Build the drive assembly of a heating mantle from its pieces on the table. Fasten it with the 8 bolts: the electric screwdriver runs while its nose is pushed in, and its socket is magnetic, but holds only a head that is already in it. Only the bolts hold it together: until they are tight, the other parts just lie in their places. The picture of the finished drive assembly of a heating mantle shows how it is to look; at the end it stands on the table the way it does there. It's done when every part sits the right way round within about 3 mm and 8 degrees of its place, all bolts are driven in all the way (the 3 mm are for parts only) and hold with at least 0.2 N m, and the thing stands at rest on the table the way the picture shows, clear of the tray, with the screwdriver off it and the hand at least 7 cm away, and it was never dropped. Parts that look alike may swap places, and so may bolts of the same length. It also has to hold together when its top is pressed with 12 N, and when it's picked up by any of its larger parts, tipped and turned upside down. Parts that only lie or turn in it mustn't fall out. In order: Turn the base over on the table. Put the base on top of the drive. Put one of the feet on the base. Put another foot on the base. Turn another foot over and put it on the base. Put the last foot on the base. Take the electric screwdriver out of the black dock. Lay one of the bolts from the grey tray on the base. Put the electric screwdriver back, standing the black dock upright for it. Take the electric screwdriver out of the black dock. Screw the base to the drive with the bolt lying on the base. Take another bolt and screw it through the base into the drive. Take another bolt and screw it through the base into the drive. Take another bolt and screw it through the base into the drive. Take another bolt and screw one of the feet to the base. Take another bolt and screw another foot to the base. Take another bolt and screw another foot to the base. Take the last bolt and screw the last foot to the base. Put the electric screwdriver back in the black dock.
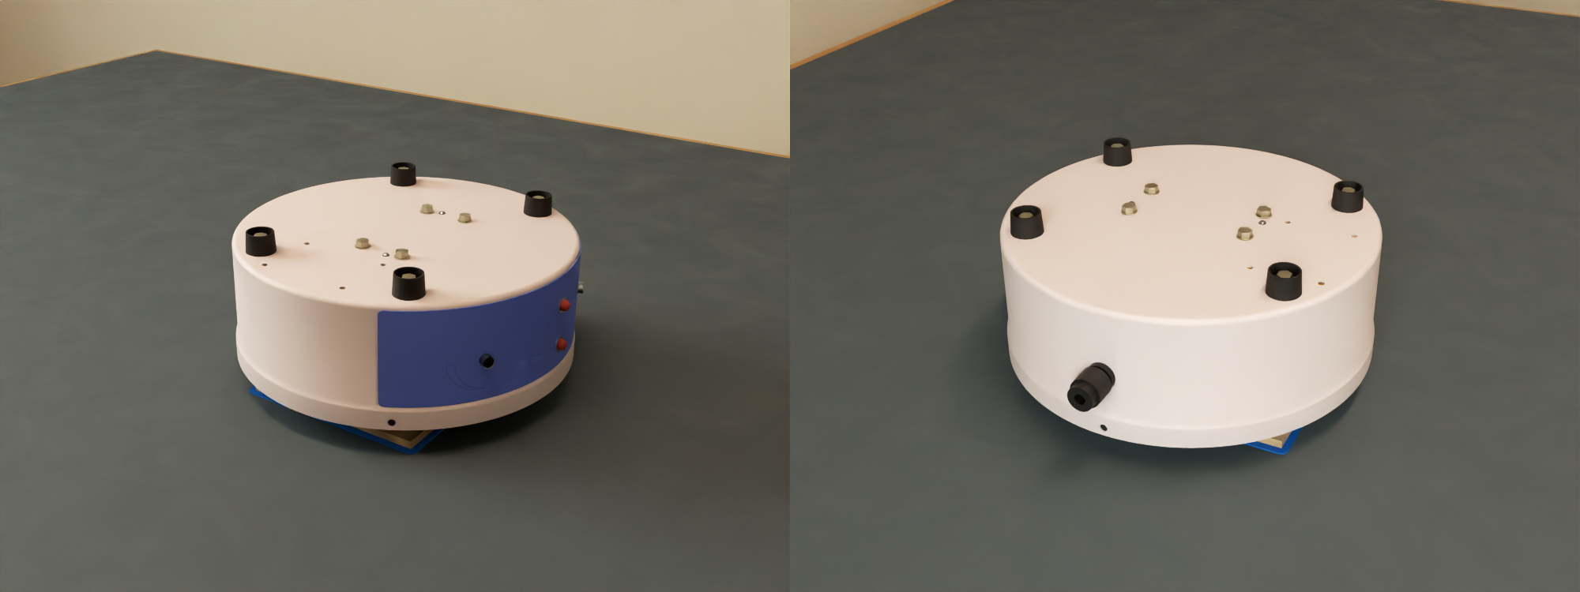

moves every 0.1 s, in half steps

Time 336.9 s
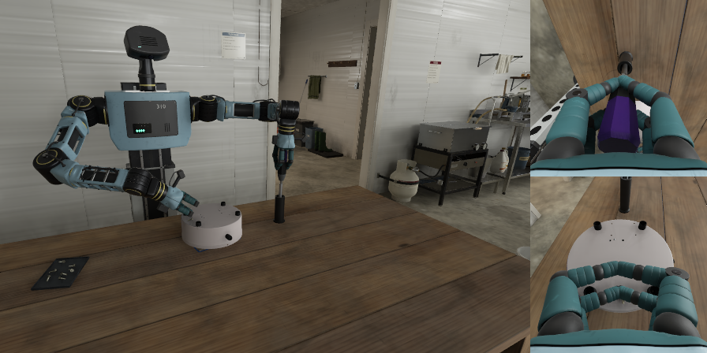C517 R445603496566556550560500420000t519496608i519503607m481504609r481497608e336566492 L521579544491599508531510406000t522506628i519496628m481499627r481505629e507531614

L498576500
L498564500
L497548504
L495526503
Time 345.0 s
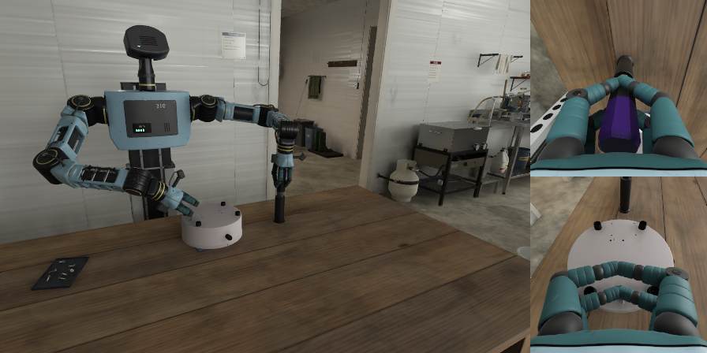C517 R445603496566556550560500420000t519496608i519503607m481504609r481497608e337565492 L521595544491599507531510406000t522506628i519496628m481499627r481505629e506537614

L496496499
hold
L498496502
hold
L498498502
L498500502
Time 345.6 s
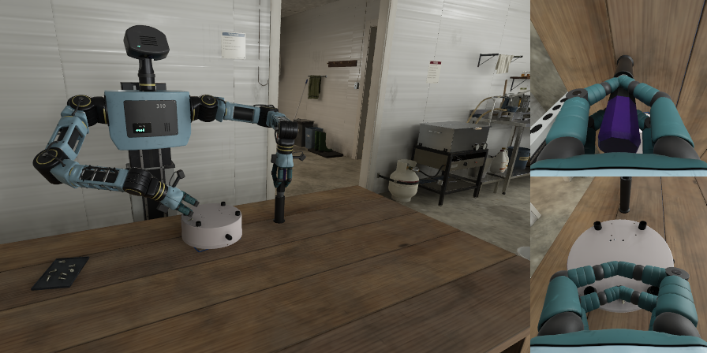C517 R445603496566556550560500420000t519496608i519503607m481504609r481497608e337565492 L521595544491599507531510406000t522506628i519496628m481499627r481505629e506537614

hold
hold
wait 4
Le500510498
hold
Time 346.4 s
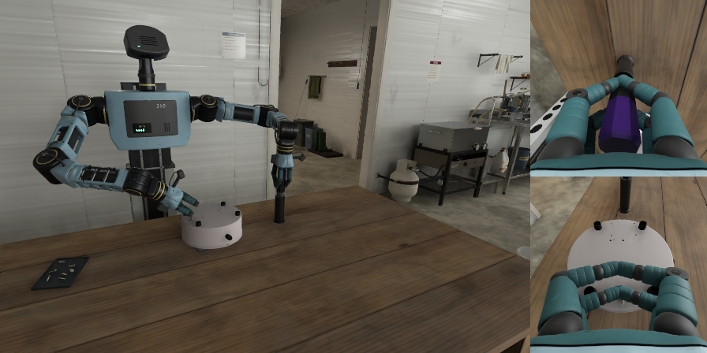C517 R445603496566556550560500420000t519496608i519503607m481504609r481497608e337565492 L521595544491599507531510406000t522505628i519496628m481499627r481505629e506537614

hold
hold
hold
hold
hold
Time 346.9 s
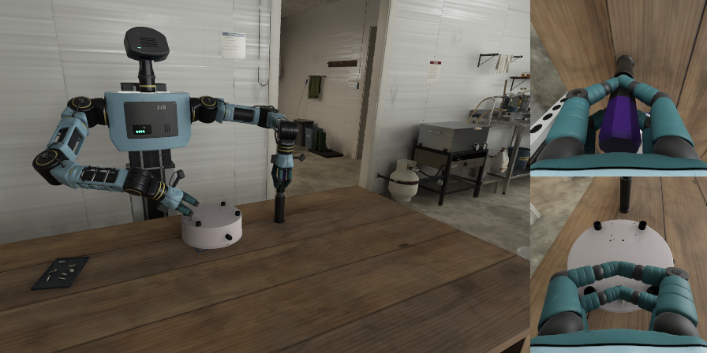C517 R445603496566556550560500420000t519496608i519503607m481504609r481497608e336566492 L521596544491599507531510406000t522506628i519496628m481499627r481505629e506538614

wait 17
L498498502
L496502501
hold
hold
hold
hold
hold
hold
hold
hold
hold
hold
hold
hold
L498500502
Lt497491495i500516490m500513492r500482489
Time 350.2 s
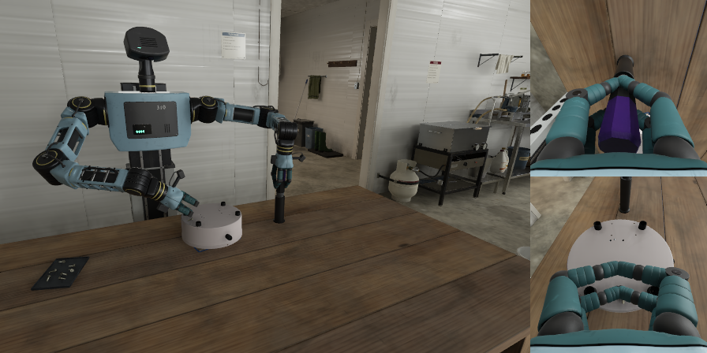C517 R445603496566556550560500420000t519496608i519503607m481504609r481497608e336566492 L520596544491599507531510406000t522505628i519496628m481499627r481505629e506538614

Lt497505500i500497499m500494500r500502498
Lt498516503i500483503m500480504r500516502
Lt497518503i500482503m500479504r500518502
Lt497519504m500481504r500520503
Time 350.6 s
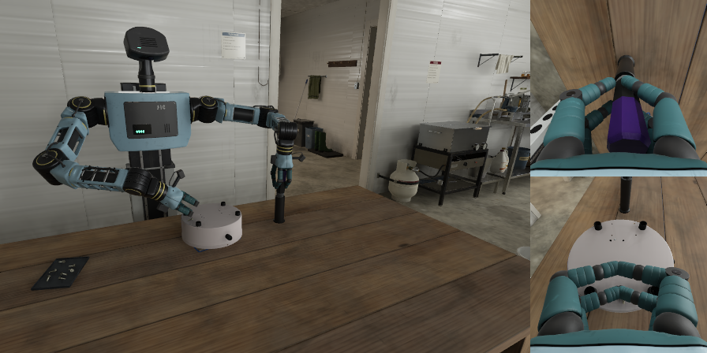C517 R445602496566556550560500420000t519496608i519503607m481504609r481497608e337566492 L520596544491599507531510406006t522511628i519488630m481490629r481509628e506538614

Lt497517503i500492501m500491502r500519503
Lt496516502r500518502
Lt496515502m500499500r500517502
Lt495514502r500517502
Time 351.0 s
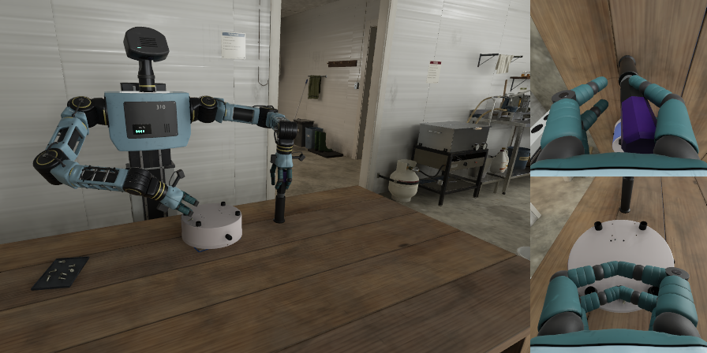C517 R445602496566556550561500420000t519496608i519503607m481504609r481497608e337566492 L520595545491599508531510406027t522521630i519478631m481477631r481518629e506538614

Lt495518502i500493500m500494500r500524502
Lt494527500i500488500m500488500r500532500
Lt494529500r500534499
Lt494528500r500534499
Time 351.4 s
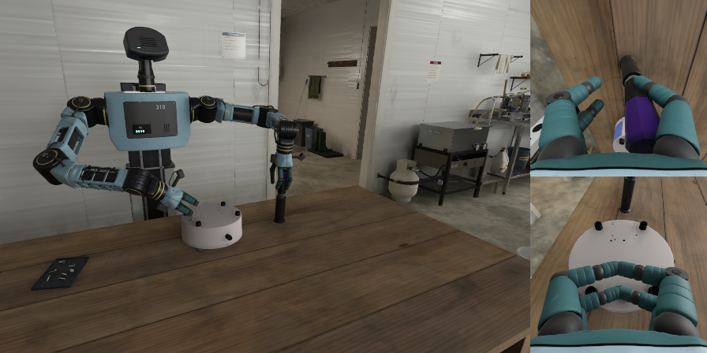C517 R445602496566556550560500420000t519496608i519503607m481504609r481497608e337566492 L520595545491599509531511406043t521528630i519469631m481468631r481525629e506538614

Lt493527499r500534498
Lt493527499i500498500r500535498
L500508488t492528498r500537497
Lr500538497
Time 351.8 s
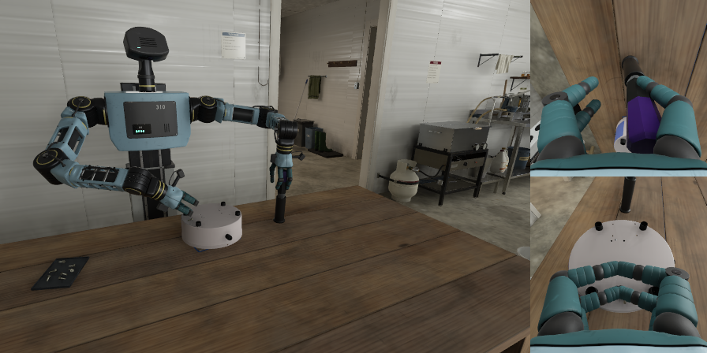C517 R445602496566556550560500420000t519496608i519503607m481504609r481497608e337566492 L520595546490599511531513406049t521531630i519466631m481465631r481527629e506539613

Lt492528498r500539496
Lt491528498r500541496
Lt491529498r500542496
Lt490529498r500543495
L503508486t490530498r500544495
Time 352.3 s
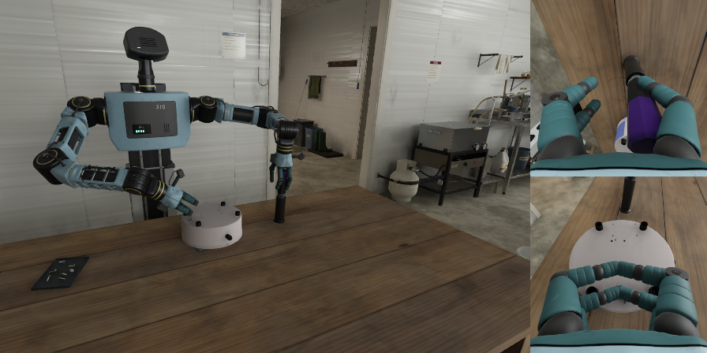C517 R445602496566556550560500420000t519496608i519503607m481504609r481497608e337566492 L520595546490599512531515406051t521533630i519465631m481465631r481529630e506539613

L505494487487498495500t489530497r500545494
L505476485485498493500r500546493
L505446483482500490500
L501416482476500487500t489529496r500546492
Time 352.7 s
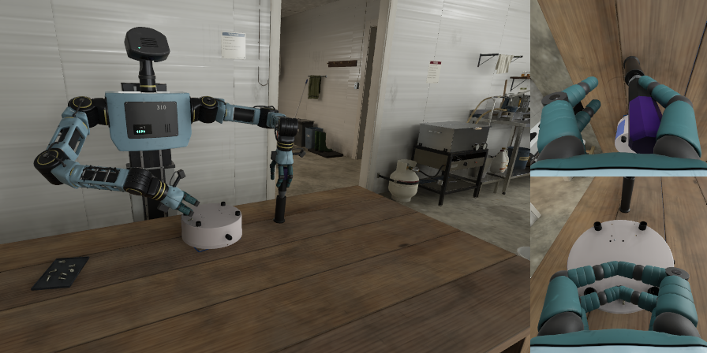C517 R445602496566556550560500420000t519496608i519503607m481504609r481497608e337566492 L520590546491599512532515406052t521534631i519465631m481465631r481531631e506538613

L500404482474500485500r500546491
L499408484472500484500t489530496r500546491
L501428484474500487500r500547491
L500448488478500490500r500544490
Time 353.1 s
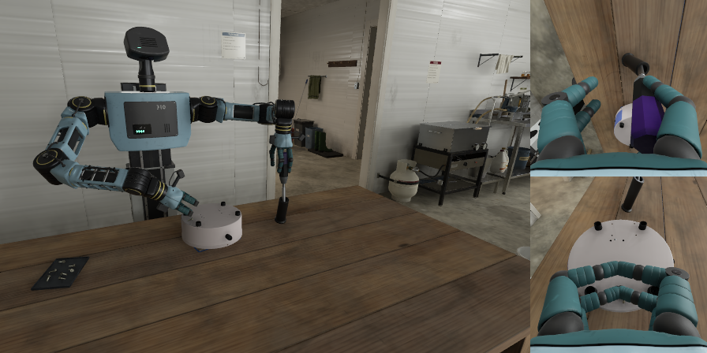C517 R445602496566556550560500420000t519496608i519503607m481504609r481497608e337566492 L520576545496600507532507406060t521541632i519465631m481465631r481540631e506535614

L502472492t492516498i500503500m500503500r500522498
L501486494t497488499i500516497m500516497r500482499
Lt499465497i500529492m500529492r500443499
L495492503493500497500t500466494i500534487m500534487r500433493
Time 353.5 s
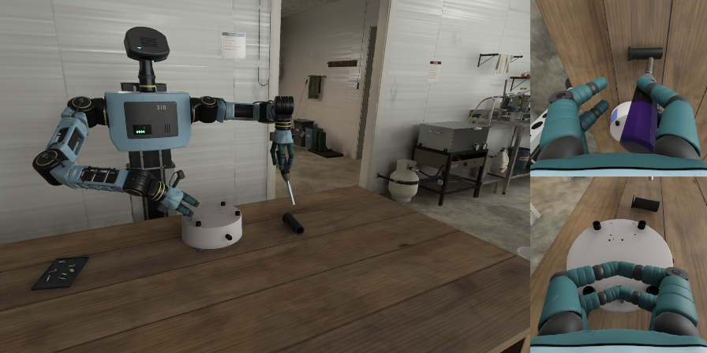C517 R445603495566556550560501420000t519496608i519503607m481504609r481497608e336566492 L521574543499600501532501405024t520524629i519484628m481484628r481538631e506533616

Lt500485496i500520492m500520492r500454490
Lt499493499i500510498m500510498r500472492
Lt498503504i500497505m500498505r500488498
Li500496506m500496506r500493500
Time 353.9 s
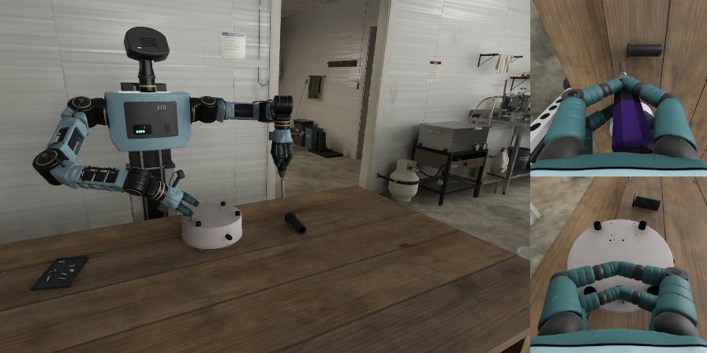C517 R445603496566556550560501420000t519496608i519503607m481504609r481497608e336566492 L520573543500600499532499405000t521512627i519496625m481496625r481514629e506533618

Lt498504503i500495505m500495505r500495500
Lt498518503i500479505m500479505r500514501
Lt498518502i500477503m500477503r500515500
Lt498516502i500479502m500479502r500514500
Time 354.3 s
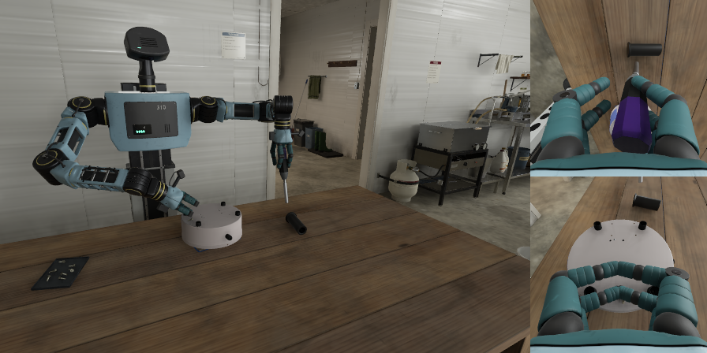C517 R445603496566556550560500420000t519496608i519503607m481504609r481497608e336566492 L520573544500600499532499405033t521527630i519477630m481477630r481529632e506533618

Li500487501m500487501r500506499
L498496502500500500500t498505501r500501499
Lt498504500i500496500m500496500r500499499
Lt498504500m500497500
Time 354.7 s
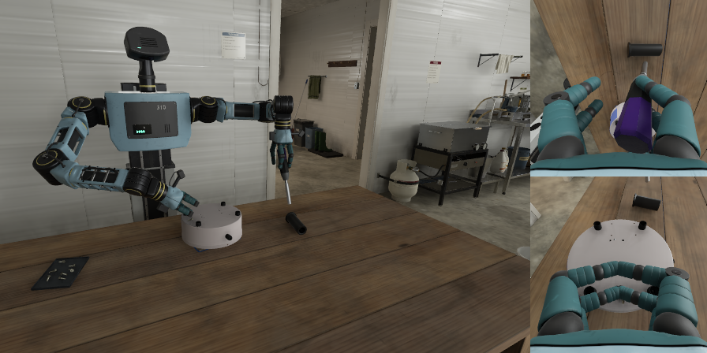C517 R445603496566556550560501420000t519496608i519503607m481504609r481497608e336566492 L521573544499600499532500405045t521530630i519468631m481468631r481537631e506533618

Li500498500r500497500
Lt498504501
hold
Lm500499500
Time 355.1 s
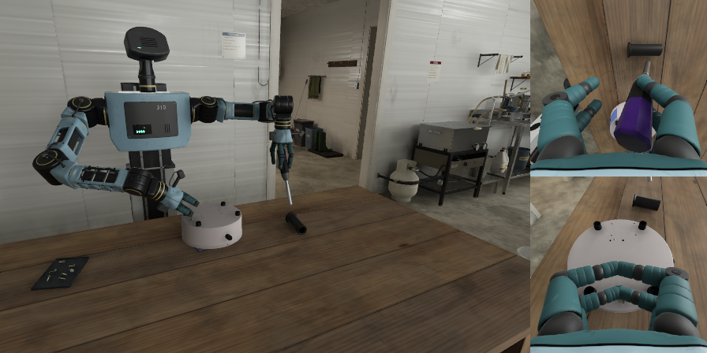C517 R445603496566556550560501420000t519496608i519503607m481504609r481497608e336566492 L521573544499600499532500405048t521532631i519467631m481467631r481539632e506533618

Li500499500
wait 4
Lr500495499
hold
hold
hold
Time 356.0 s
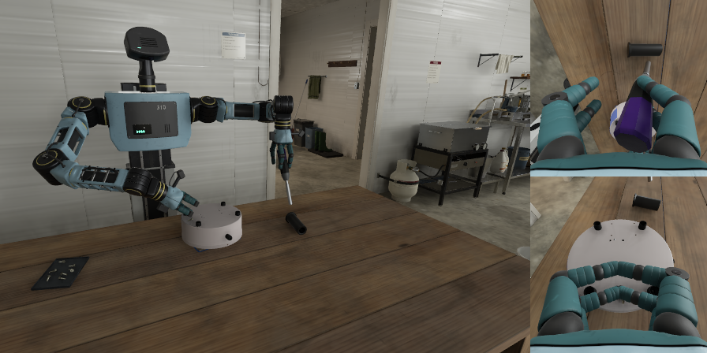C517 R445603496566556550560501420000t519496608i519503607m481504609r481497608e336566492 L521573544499600499532500405049t521532631i519466631m481466631r481539631e506533618

hold
hold
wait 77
R490488498505504505500 L496494501500498500500
R481476494512512512500 L494490501502496502500
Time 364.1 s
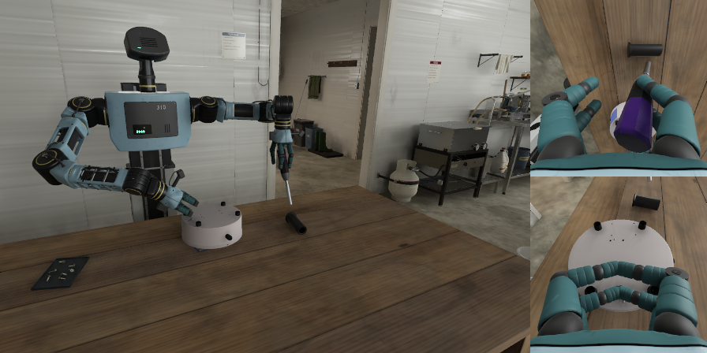C517 R445602495565557550559503420000t519496608i519503607m481504609r481497608e336566492 L520573544499600500533500406049t521532631i519466631m481466631r481539631e506533618

R472462488520518522500 L494486501501494504500
R463458483525522527500 L492484500501494504500
R465462479530530534500 L491484502501494504500
R471474482537538542500 L489486502503494505500
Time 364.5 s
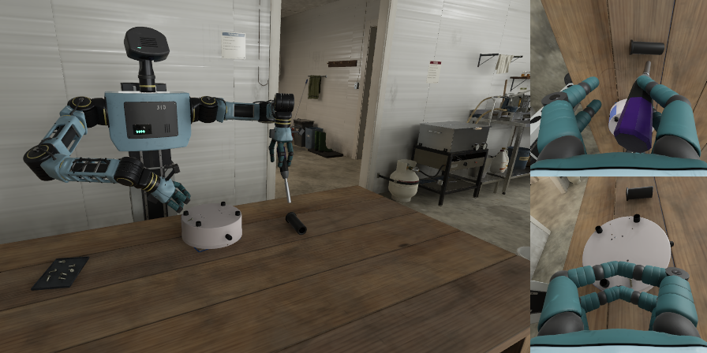C517 R439596493563560550547522414000t519496608i519503607m481504609r481497608e332561489 L520571544496600501536502407049t521532631i519466631m481466631r481539631e506533616

R479482484541544549500 L489486502503494505500
R481488484547550554500 L490486500504494503500
R481490484546554556500 L490486500504494503500
R481494484544556555500 L489488502504494503500
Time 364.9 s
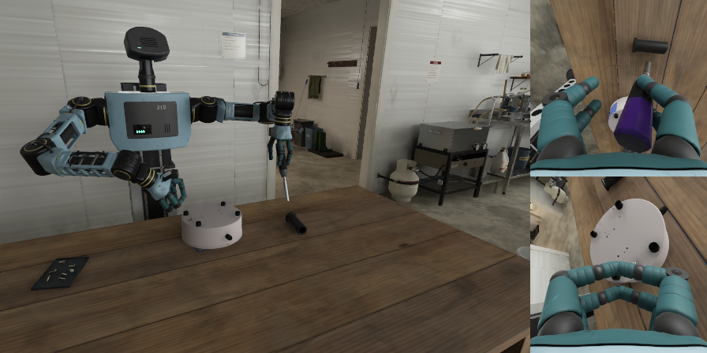C517 R435593490557566548503557418000t519496608i519503607m481504609r481497608e332556486 L518569544493600503540506408049t521532631i519466631m481466631r481539631e506534615

R479494484542558555500 L489488502503494505500
R480494480542560557500 L489488502503494505500
R480494480540562557500 L490486500501494504500
R480492480538562556500e512464490 L489488502501494504500
